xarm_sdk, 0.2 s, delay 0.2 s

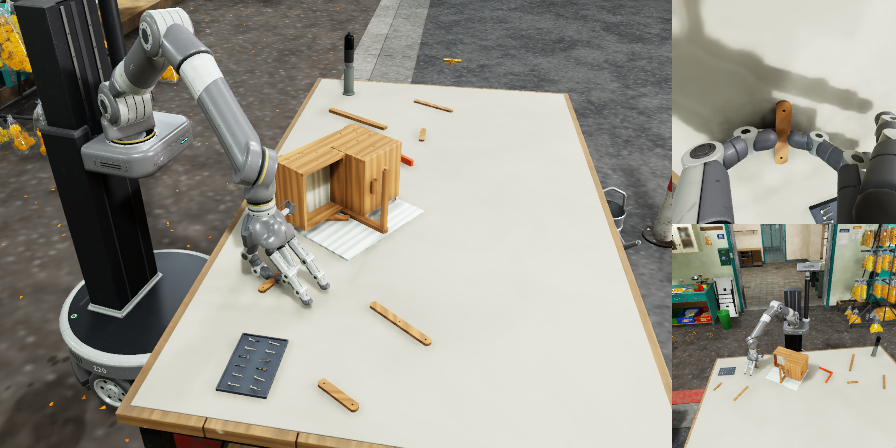R 646 -342 7, 11 -3 -99, 95 -28 11, 11, tips 0 -20 158, 30 118 162, 0 15 160, -30 117 163. Base. Camera 1125 -1301 855, -27 79 -55, 95 33 0
arm.set_servo_cartesian([645.8, -341.9, 6.5, 173.6, 0.0, 73.9])
arm.set_gripper_position(64)
arm.move_thumb(0.0, -20.2, 157.8)
arm.move_index(30.3, 118.0, 162.3)
arm.move_middle(0.0, 14.5, 159.7)
arm.move_ring(-30.3, 116.8, 163.3)
base.move(0.0, 0.0, 0.0)

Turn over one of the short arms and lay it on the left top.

arm.set_servo_cartesian([645.7, -341.9, 12.7, 173.6, 0.0, 73.9])
arm.set_gripper_position(0)
arm.move_thumb(0.0, -18.4, 157.2)
arm.move_index(30.3, 111.2, 167.2)
arm.move_middle(0.0, 11.3, 158.6)
arm.move_ring(-30.3, 110.7, 167.3)
